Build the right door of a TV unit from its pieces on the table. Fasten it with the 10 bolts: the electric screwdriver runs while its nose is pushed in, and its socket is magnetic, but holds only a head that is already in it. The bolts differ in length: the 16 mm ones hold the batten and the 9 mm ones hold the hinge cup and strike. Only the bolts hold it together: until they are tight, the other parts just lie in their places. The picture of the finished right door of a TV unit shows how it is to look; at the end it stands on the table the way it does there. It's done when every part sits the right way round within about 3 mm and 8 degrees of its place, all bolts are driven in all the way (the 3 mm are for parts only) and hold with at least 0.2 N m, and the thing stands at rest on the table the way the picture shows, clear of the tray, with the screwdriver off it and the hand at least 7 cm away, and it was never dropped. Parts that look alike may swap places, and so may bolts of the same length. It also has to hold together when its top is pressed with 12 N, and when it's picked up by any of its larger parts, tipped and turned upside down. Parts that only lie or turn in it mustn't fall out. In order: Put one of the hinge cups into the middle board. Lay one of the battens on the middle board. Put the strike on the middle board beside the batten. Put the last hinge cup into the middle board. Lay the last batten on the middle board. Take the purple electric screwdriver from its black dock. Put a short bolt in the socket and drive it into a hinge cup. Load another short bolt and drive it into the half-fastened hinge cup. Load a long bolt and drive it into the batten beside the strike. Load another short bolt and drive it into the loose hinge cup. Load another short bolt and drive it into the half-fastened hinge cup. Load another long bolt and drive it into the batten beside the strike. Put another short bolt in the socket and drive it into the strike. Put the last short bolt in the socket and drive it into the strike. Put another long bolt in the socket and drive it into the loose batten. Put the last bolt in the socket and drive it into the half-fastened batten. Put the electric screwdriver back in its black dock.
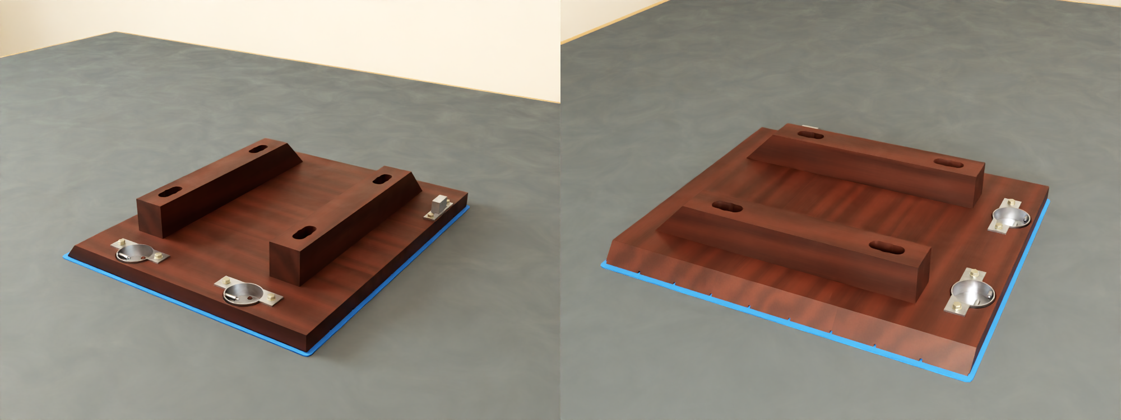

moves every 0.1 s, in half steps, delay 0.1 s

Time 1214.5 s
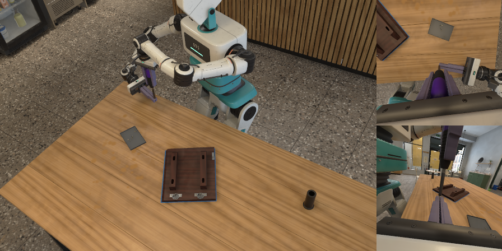C547 R419835611565514426425500434002e413803721 L420806611500600500415500552031e469749554

hold
hold
L501506502502500500500
L502504500
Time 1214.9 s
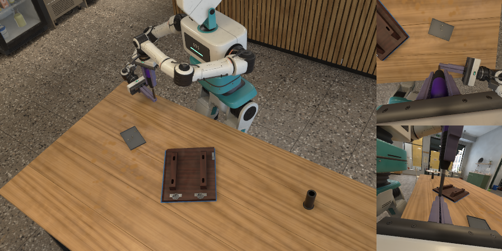C547 R419835611565514426425500434002e413803721 L420806611500600500414500552031e469749554

L502498500
L502496500
hold
hold
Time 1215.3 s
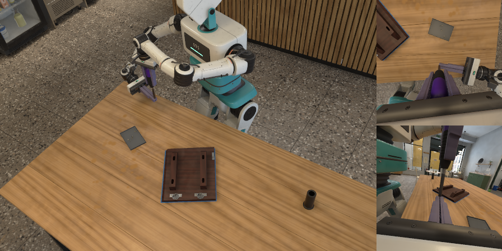C547 R420834610566514426425500434002e413803721 L420805611500600500414500552031e469749554

hold
hold
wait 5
L500500502
hold
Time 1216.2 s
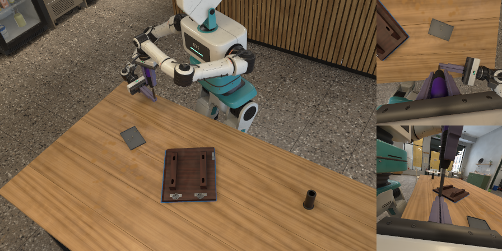C547 R420834611566514426425500434001e413803721 L420806611500600500414500552031e470749554

hold
hold
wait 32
R500500500500500500515
hold
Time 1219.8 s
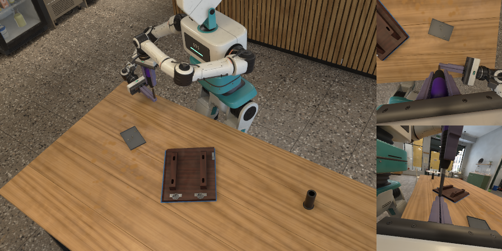C547 R419834611566514426425500434001e413803721 L420806611500600500415500552031e469749554

hold
hold
R499500504 L500492498
R486500517 L500474500
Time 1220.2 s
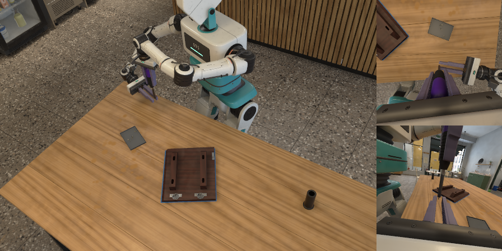C547 R419834610566514426425500434016e413803721 L420806611500600501415500552031e469749554

R467498525502502499500 L505462495
R448500510517504496500 L523474475
R437504487537506492500 L543498451
R439510463550510489500 L558512438
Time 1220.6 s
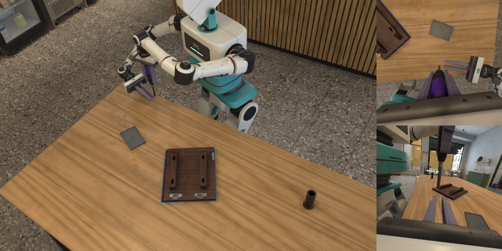C547 R412834614565517426424505435016e411801721 L423801609500600500415500552031e471746552

R442514449554514490500 L565518434e549508423
R447516446556518491500 L566520432
R451516449555520493500 L564520431
R458516453555524493500 L568522430
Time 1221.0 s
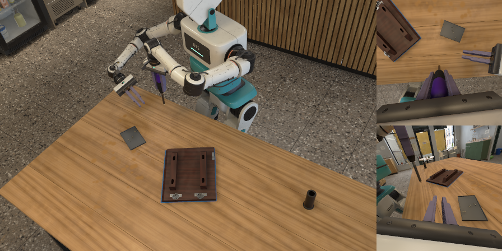C547 R400837603560541431420534450016e403797710 L436804595499600501415499552031e482749535

R463518458553528494500 L571524429
R468520463552530496500 L568522430
R469522466550532498500 L566520430
R472522471549534500500 L567520428
